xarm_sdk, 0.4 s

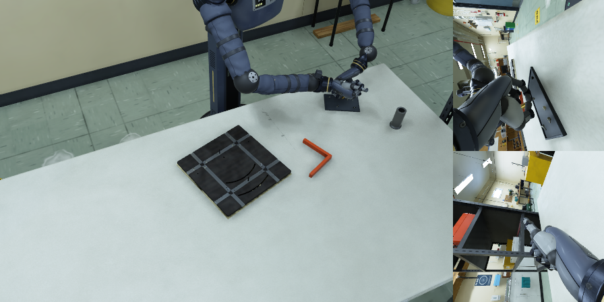R 562 162 198, 33 88 35, 92 -20 -34, 0, tips 65 95 80, 22 34 64, 5 30 59, -12 27 53, -28 40 71. L 475 166 27, 59 -49 -64, 64 77 0, 0, tips 17 -40 107, 22 -52 108, 6 -45 63, -10 -43 56, -22 -42 51. Base. Camera 1246 -1119 1369, -49 41 -77, 64 77 0
right.set_servo_cartesian([561.7, 161.9, 197.9, -44.3, -60.6, -62.2])
right.set_gripper_position(0)
right.move_thumb(65.0, 95.5, 80.1)
right.move_index(21.7, 33.6, 63.7)
right.move_middle(5.4, 30.2, 58.8)
right.move_ring(-11.5, 26.5, 53.2)
right.move_little(-27.5, 39.8, 71.4)
left.set_servo_cartesian([474.7, 166.4, 26.8, -180.0, 50.3, 140.0])
left.set_gripper_position(0)
left.move_thumb(17.5, -39.8, 106.7)
left.move_index(21.7, -51.5, 107.7)
left.move_middle(6.5, -45.0, 63.0)
left.move_ring(-9.7, -43.4, 56.2)
left.move_little(-22.0, -41.7, 51.3)
base.move(0.0, 0.0, 0.0)

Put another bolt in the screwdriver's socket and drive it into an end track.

right.set_servo_cartesian([561.5, 161.8, 198.4, -44.8, -60.3, -61.9])
right.move_thumb(64.0, 96.0, 80.1)
right.move_index(21.5, 33.9, 62.5)
right.move_middle(5.3, 32.4, 58.6)
right.move_ring(-10.9, 27.8, 51.3)
right.move_little(-27.7, 39.9, 68.7)
left.set_servo_cartesian([473.1, 167.9, 28.4, -179.9, 44.6, 140.1])
left.move_thumb(18.5, -46.0, 103.5)
left.move_index(21.0, -45.2, 103.8)
left.move_middle(6.4, -45.0, 63.0)
left.move_ring(-9.8, -43.5, 55.9)
left.move_little(-21.5, -41.5, 51.9)
